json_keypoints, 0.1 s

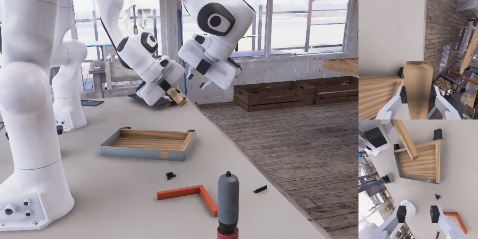R 540 -142 268, -47 31 -82, 69 -45 -57, 39. L 505 86 173, 67 1 -75, 75 1 67, 30. Camera 260 -1189 486, 19 93 -31, 98 -21 -4
{"right": {"points": [597.3, -179.2, 367.1, 520.1, -128.4, 285.1, 560.9, -155.0, 251.6]}, "left": {"points": [424.7, 84.4, 262.4, 523.3, 86.4, 189.6, 485.8, 85.9, 156.1]}}

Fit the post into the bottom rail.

{"right": {"points": [612.6, -143.8, 341.6, 521.9, -101.5, 270.0, 561.2, -114.5, 233.7]}, "left": {"points": [422.0, 65.9, 271.3, 513.5, 55.6, 193.7, 499.7, 59.5, 179.5]}}
